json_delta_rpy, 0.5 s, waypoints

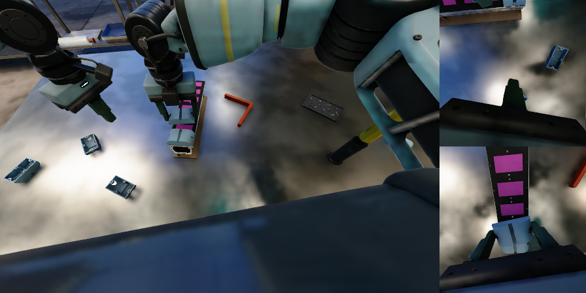R 526 50 889, 0 0 -100, -8 -100 0, 76. L 531 240 912, 0 -1 -100, -86 51 -1, 0. Base. Camera 206 -11 1212, 51 -9 -85, -17 -99 0

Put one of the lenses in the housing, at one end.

{"right": {"position": {"x": 4.3, "y": -1.9, "z": 1.8}, "rotation": {"roll": 0.0, "pitch": -0.3, "yaw": 49.4}, "grip": 0.60}, "left": {"grip": 0.01}}
